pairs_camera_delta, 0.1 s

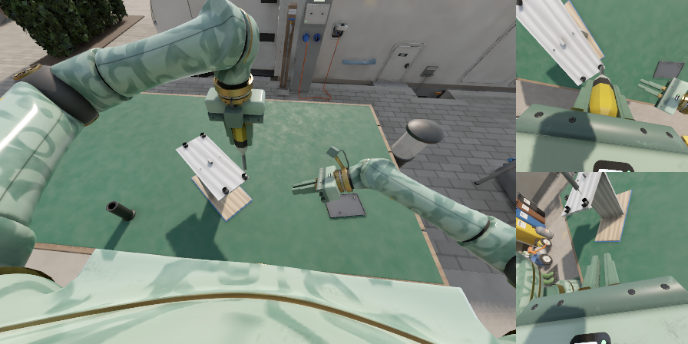R 122 54 540, -82 24 51, 34 -52 78, 10. L -42 -81 427, 1 54 84, 100 7 -6, 33. Base. Head 5 57. Camera 676, 0 -55 -84

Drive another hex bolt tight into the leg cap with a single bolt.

R: position x=+28 y=+10 z=+15 rotation rx=-10.9 ry=+9.8 rz=+3.1 grip=+1 | L: position x=-2 y=+0 z=+0 rotation rx=+0.5 ry=-0.2 rz=+0.2 grip=-33 | base forward=+0 left=+0 turn_left=+0.0
